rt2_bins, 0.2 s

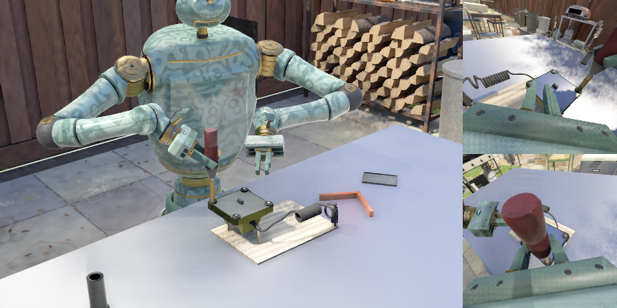R 486 -134 983, 42 71 -56, 86 -51 0, 36. L 492 13 928, 79 -49 -36, -55 -83 -7, 15. Base. Camera 1804 -674 1623, -84 38 -40, 42 91 -2

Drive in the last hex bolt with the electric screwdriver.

0 128 128 128 128 128 128 255 128 128 128 128 128 128 221 128 128 128
